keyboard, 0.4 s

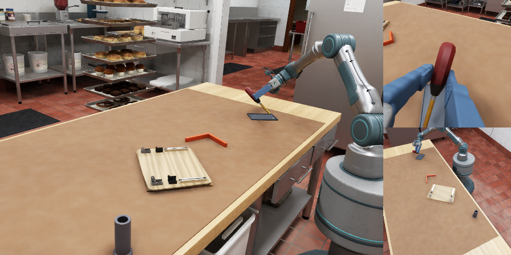R 377 504 1822, -77 63 -8, 12 27 96, 30. Base. Camera 609, 2 36 93, 100 -7 0

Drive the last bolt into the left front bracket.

> a21 f25 s3 i9 e5 l17 x30
